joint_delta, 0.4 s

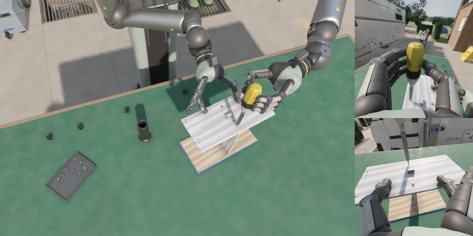R joints -7 -6 -56 103 60 -18 74, 509 51 968, 95 0 -31, 0 -100 -1, 100, tips 0 -60 145, 23 102 130, 0 57 146, -23 103 129. L joints 66 56 -96 96 12 35 161, 594 73 1119, 26 -97 -1, -97 -26 1, 27, tips 0 23 144, 23 -21 147, 0 -21 146, -23 -21 146. Torso joints 835. Base. Camera 863 -233 1634, -46 18 -87, 33 94 2

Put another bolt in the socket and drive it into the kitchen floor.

R499501500500500500500501t500501500i500500500m500500500r500500500 L495497500495503503497485t500476490i500514496m500513496r500515495 B500500500
